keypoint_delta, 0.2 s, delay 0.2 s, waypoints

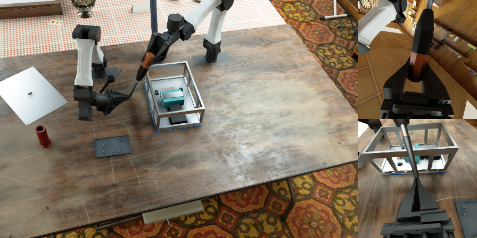R -116 1194 1069, 87 43 24, 32 -12 -94, 2. L -39 1023 1115, -53 -9 -85, 82 20 -53, 34. Camera 2071, 7 78 63, 100 -9 0

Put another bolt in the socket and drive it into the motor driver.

R500502500501498496498499505 L501500499491499506507503496
